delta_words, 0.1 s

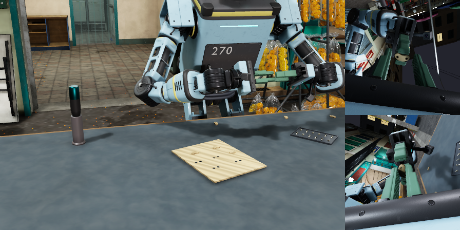R 345 282 1241, 97 0 25, 13 86 -49, 13. L 365 283 1245, -97 0 -25, 21 -51 -84, 39. Base. Camera 513, 0 32 95, 100 0 0

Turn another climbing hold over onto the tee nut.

R left 5 near 2 tipaway 0 close 4 L right 7 away 3 B500500500
